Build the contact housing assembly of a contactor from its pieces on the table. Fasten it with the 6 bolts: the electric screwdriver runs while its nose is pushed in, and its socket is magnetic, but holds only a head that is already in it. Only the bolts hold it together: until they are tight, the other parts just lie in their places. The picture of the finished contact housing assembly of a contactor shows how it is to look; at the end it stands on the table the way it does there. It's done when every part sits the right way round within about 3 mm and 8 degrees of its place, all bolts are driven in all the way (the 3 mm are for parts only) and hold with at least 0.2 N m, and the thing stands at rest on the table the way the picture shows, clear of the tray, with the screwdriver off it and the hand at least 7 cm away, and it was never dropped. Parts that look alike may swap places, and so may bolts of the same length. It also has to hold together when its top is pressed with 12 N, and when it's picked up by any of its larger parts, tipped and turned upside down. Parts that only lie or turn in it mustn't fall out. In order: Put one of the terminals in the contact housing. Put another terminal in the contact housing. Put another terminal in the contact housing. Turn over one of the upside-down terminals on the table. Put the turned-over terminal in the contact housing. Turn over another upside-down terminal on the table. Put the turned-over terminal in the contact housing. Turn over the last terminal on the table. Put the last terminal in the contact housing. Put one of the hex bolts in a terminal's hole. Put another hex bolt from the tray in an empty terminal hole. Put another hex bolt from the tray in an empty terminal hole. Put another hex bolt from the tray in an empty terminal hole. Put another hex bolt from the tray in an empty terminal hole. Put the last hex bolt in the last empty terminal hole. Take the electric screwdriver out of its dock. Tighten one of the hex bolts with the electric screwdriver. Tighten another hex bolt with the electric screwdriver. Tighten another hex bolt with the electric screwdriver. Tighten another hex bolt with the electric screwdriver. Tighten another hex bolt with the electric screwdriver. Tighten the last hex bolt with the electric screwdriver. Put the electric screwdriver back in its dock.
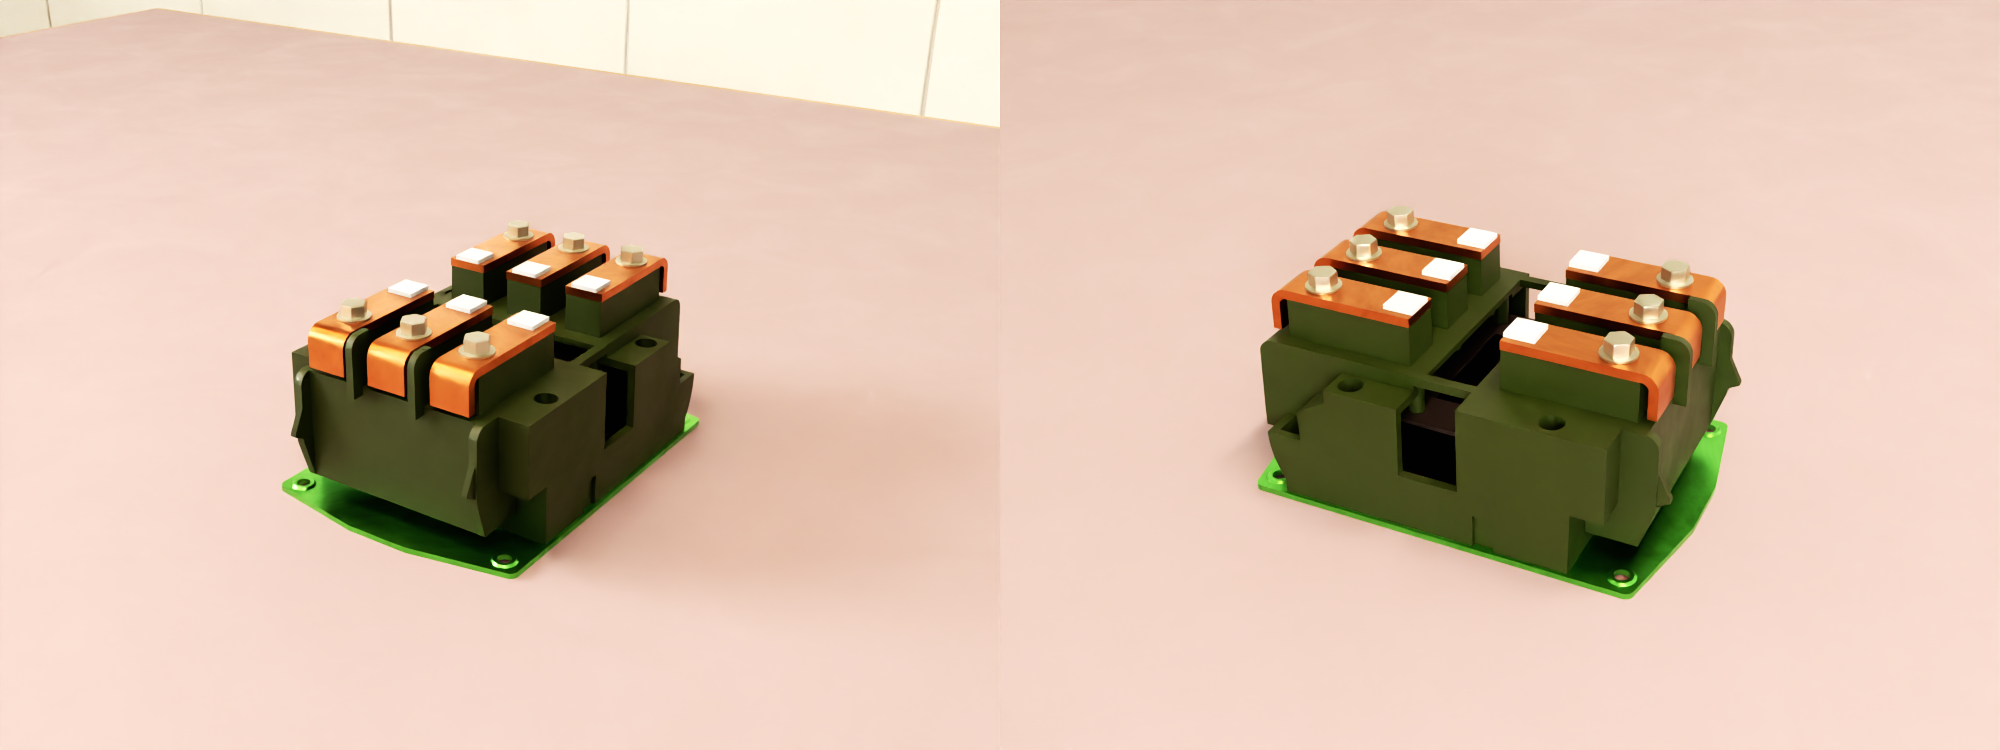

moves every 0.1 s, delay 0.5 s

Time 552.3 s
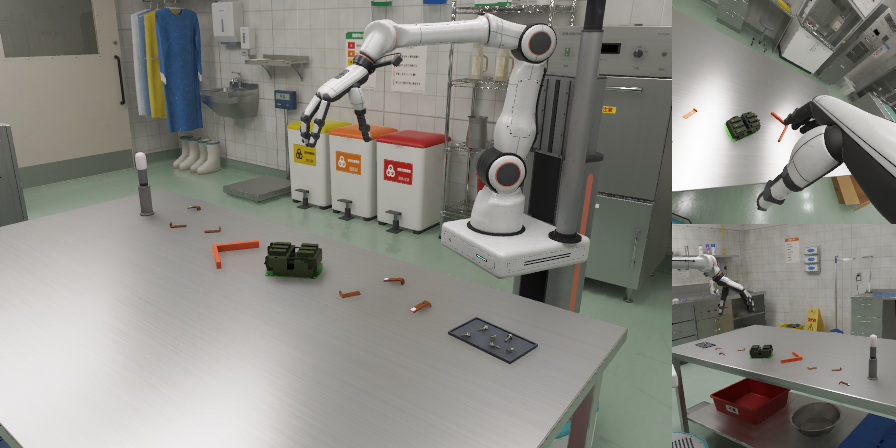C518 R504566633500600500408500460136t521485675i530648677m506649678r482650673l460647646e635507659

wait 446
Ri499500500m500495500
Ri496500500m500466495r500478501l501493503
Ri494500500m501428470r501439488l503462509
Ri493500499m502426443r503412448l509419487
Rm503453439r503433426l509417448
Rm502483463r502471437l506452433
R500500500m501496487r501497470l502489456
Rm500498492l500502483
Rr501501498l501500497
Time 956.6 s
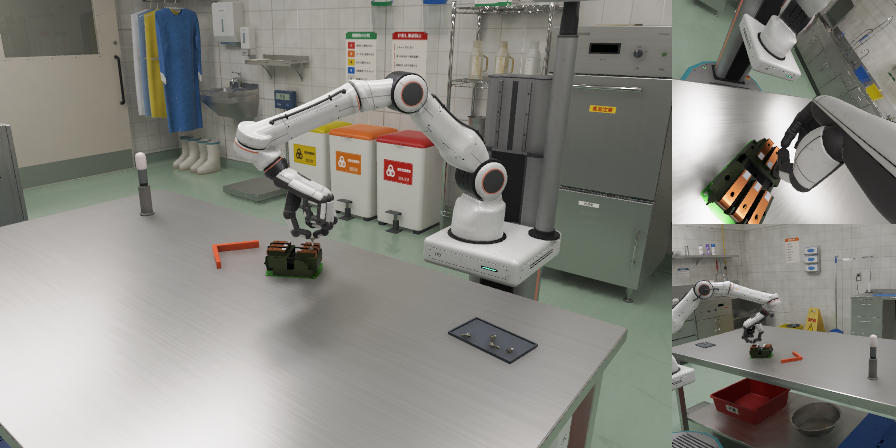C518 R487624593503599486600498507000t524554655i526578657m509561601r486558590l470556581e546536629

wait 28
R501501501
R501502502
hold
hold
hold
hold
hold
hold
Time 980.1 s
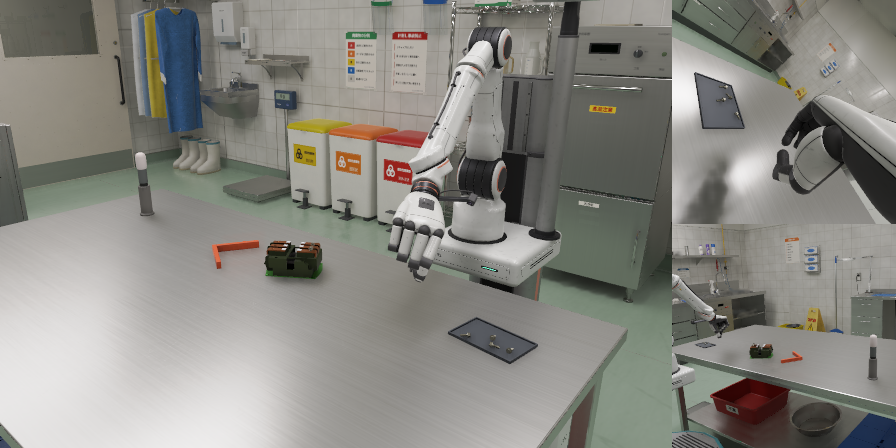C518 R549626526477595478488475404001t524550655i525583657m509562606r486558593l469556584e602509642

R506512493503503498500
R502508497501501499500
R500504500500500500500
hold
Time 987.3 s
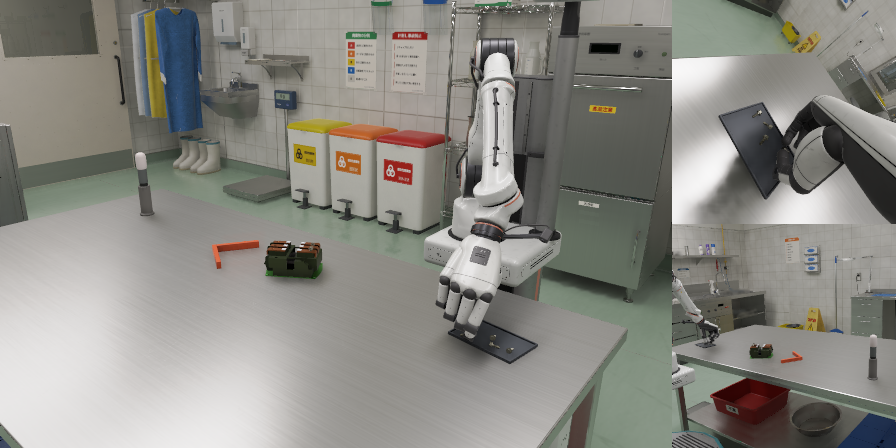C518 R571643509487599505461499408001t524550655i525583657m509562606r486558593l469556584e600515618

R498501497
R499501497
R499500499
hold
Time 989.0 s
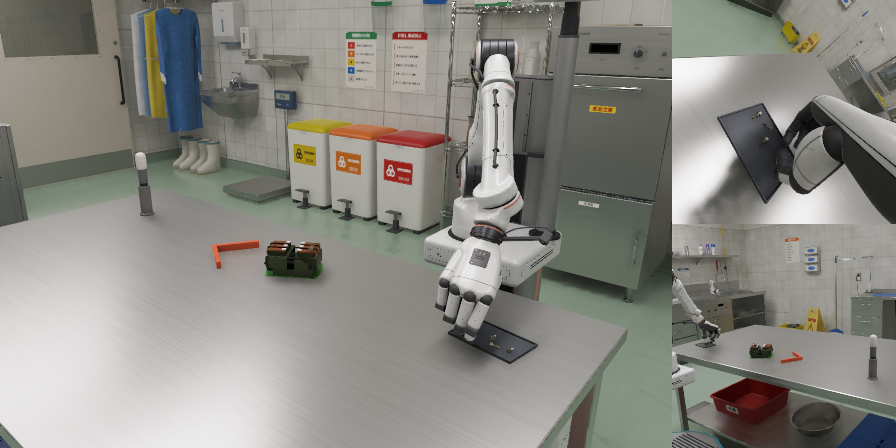C518 R571644507487599505461500408000t525553655i526580657m509562606r486558593l469556584e600516617

Ri501495497m500500495r500500496
Rt501507497m500500495r500500496l501501496
Rt501506498m500500496r500500496l500501497
R500497501t501504498i500497499m500500496r500501496l500501497
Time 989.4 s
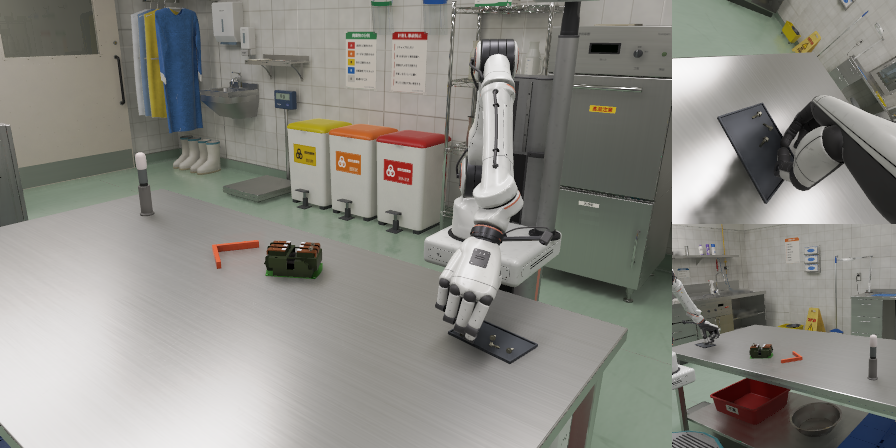C518 R571644507487599505461500408000t524555656i526578659m509562605r486558593l469556584e600516617

R500495501499502500500m500500496r500501496l500500497
R499493501499507500500t501503498i500498499m500501497r500501497l500500498
R499494501499512500500m500501500r500501499
R500495501499515500500t500502499m500500502r500500502l500499502
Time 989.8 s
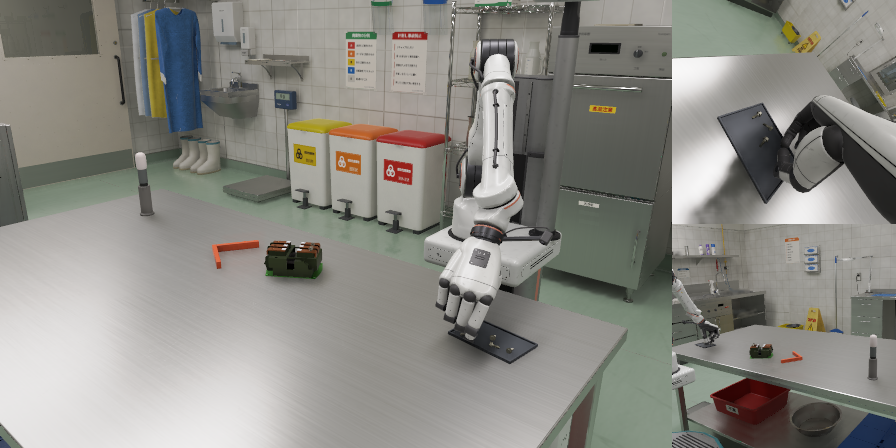C518 R571644507487599505461500408000t524554655i526577657m509562599r486558589l470557580e600516617

R500496501500517500500i500498499m500499504r500500503
R500496500500517500500m500499504r500499503l501499503
R499497501500517500500r500500503l501500502
R499497501500517500500m500500503l500500502
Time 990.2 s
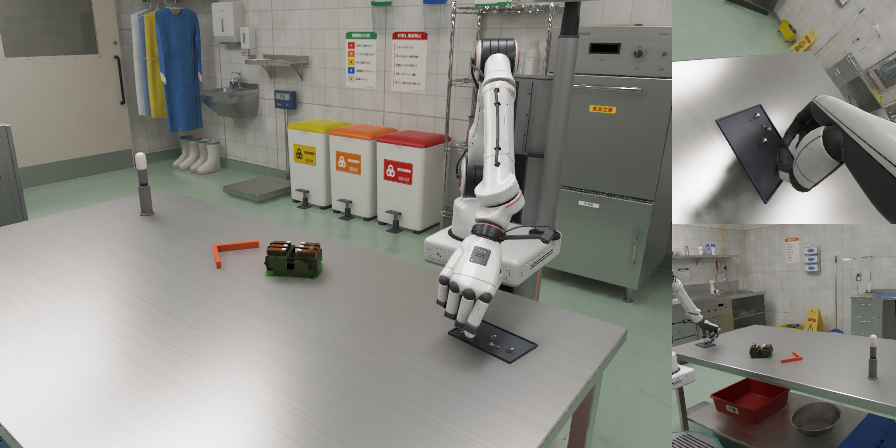C518 R570643507488599505457499410000t524554655i526578657m509562594r486558584l470558576e601516617

R499496501500517500500r500500502
R500496500500517500500l500499501
R500497501500517500500l501499501
R499497501500517500500m499501501r500500501
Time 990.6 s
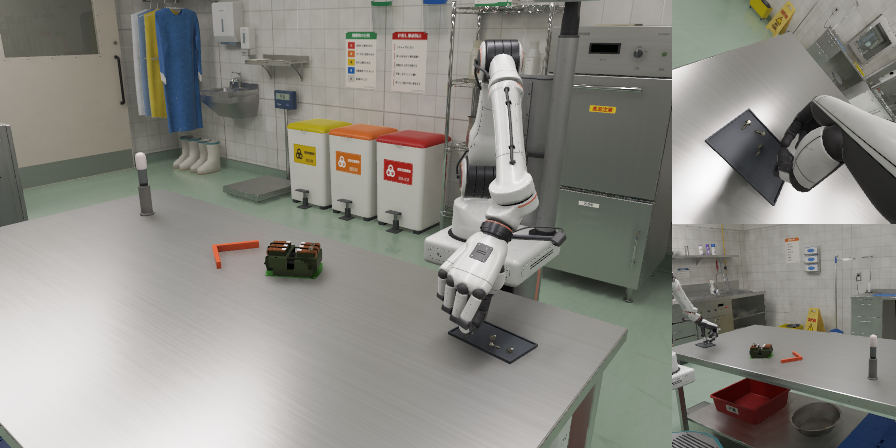C518 R571641507490599507434498425000t524554655i526578657m509561598r486558587l470557579e603517614

R499497501500516500500
R500497500499516500500
R499497501499517500500m500500501
R499497501500517500500l500500501
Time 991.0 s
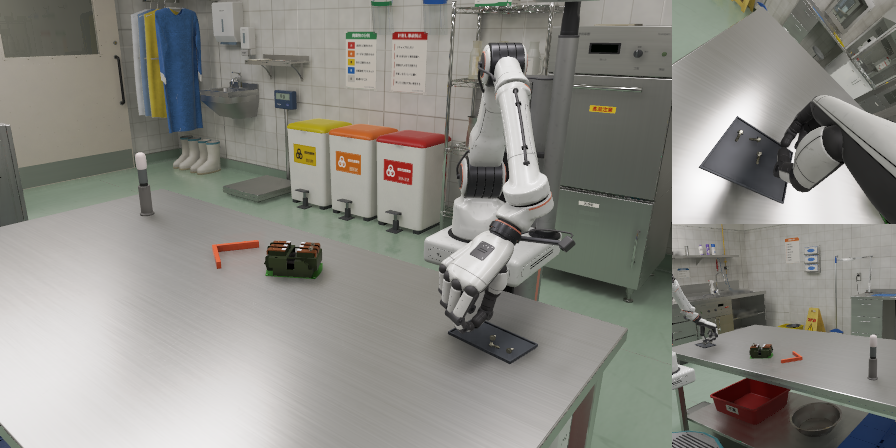C518 R570640507492599508419499442000t524554655i526578657m510561600r486558589l470556580e604518611

R499497501500517499500
R500497501500516499500
R500497501500515500500
R500498501500513500500
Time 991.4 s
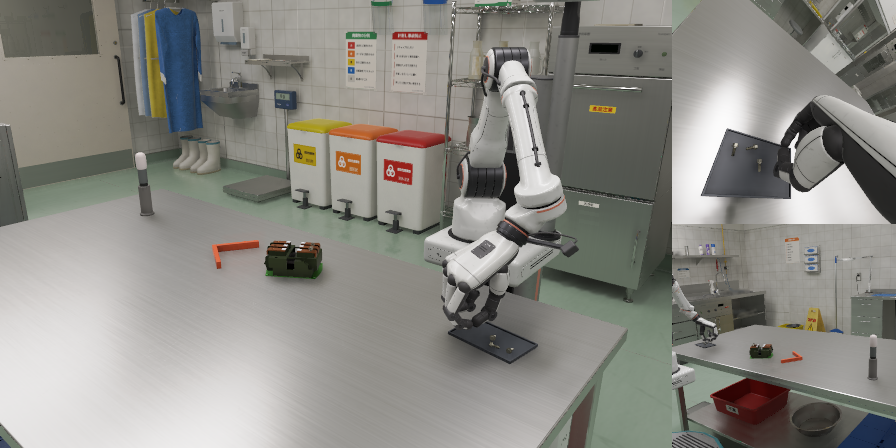C518 R570639507495600508405498468000t524554655i526578657m509562601r486558590l470556581e605521605

R499498501500511500500
hold
R500499501
hold
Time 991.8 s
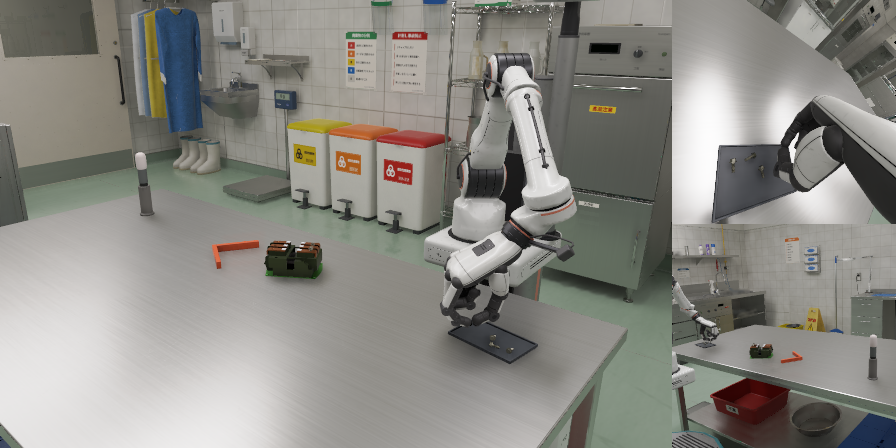C518 R570638508498600508401499489000t524554655i526578657m509561601r486558590l470556582e605524601

hold
Rt500501500
hold
hold
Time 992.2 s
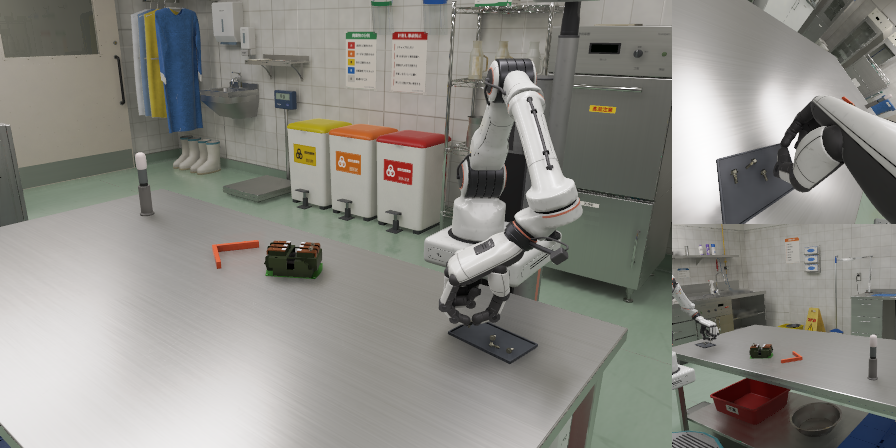C518 R570638507499600508400499505000t524554655i526578657m509561601r486558590l470556582e605526598

hold
Rt501501499i500499499
hold
hold
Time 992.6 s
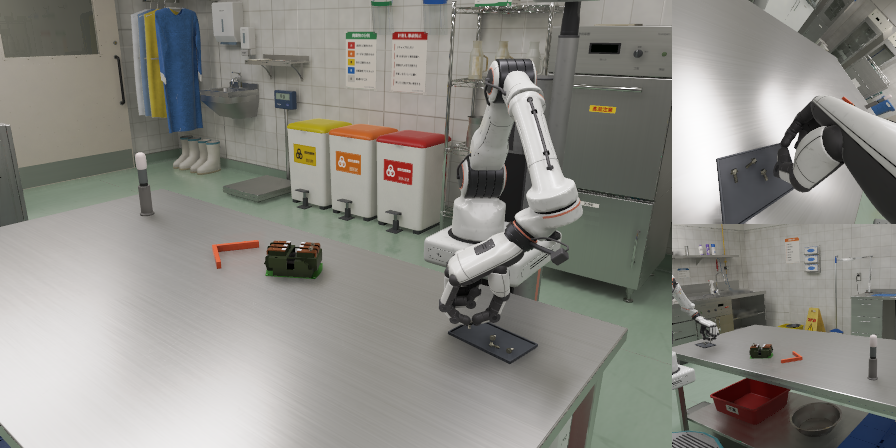C518 R570638508499600508400499505000t524554655i526578657m509561601r486558590l470556582e605526598

hold
hold
hold
hold
